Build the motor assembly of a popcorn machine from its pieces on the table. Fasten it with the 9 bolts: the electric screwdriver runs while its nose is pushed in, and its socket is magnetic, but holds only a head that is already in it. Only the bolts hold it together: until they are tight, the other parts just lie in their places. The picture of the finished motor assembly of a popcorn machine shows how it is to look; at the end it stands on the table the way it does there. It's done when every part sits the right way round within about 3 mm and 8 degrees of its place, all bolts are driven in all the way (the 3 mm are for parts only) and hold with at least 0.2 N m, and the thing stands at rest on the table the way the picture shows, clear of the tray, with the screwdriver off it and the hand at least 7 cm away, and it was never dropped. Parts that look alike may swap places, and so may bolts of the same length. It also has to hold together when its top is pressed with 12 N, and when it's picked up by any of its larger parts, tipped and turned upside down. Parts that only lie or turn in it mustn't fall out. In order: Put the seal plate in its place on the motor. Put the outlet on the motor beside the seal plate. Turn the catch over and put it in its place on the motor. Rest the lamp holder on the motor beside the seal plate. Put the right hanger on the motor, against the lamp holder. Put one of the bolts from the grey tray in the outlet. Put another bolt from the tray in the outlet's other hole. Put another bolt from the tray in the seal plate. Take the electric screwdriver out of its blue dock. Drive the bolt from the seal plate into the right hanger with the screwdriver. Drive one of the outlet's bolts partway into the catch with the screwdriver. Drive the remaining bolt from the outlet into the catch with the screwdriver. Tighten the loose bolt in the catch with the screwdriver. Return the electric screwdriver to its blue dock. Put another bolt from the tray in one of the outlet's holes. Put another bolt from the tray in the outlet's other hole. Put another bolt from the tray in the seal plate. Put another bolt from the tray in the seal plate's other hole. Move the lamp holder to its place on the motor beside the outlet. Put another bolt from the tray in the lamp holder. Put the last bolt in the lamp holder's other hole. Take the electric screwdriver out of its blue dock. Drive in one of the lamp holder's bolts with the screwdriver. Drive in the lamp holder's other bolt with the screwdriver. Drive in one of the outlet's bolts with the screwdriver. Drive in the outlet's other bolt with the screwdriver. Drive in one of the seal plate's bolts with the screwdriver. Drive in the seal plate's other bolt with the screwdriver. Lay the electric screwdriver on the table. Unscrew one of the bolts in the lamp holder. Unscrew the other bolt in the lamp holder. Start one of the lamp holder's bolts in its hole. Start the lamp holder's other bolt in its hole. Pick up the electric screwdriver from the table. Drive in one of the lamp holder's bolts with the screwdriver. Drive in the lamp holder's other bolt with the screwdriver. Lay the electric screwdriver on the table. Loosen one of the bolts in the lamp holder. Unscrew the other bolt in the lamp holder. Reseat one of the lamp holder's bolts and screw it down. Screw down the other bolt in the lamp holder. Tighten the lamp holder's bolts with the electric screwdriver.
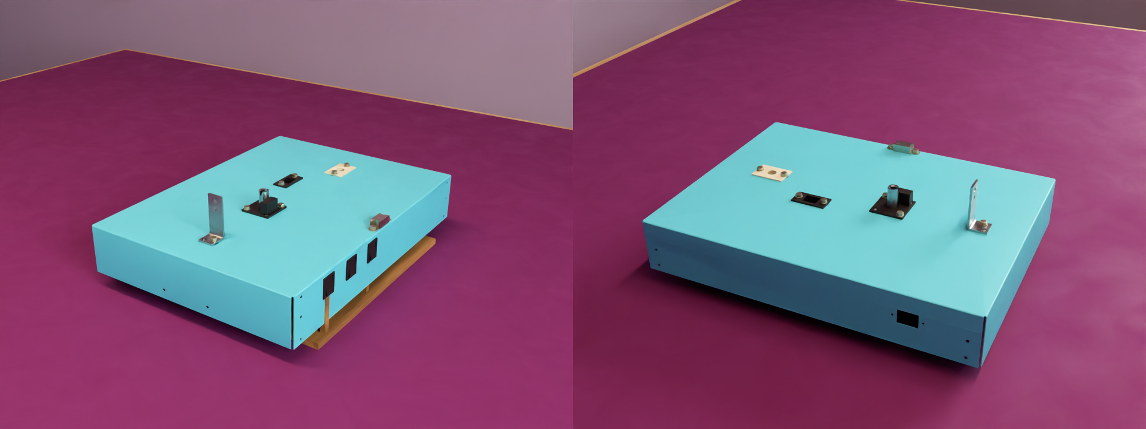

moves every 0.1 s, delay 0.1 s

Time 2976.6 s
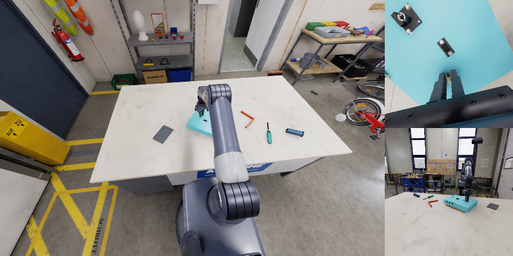C554 R513695423499600499416499445012e521588353 E494554

R500499499500550500500
R501499500500549500500
R501499500500550500500
R501499500500551500500
R500499499500550500500
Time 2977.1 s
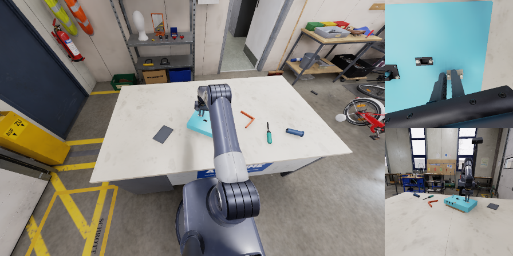C554 R513695423500600499404500528012e521588354 E494554

R501500499500549500500
R501500499501550500500
R500499499501549500500
R500498499500535500500
R500499499500514500500
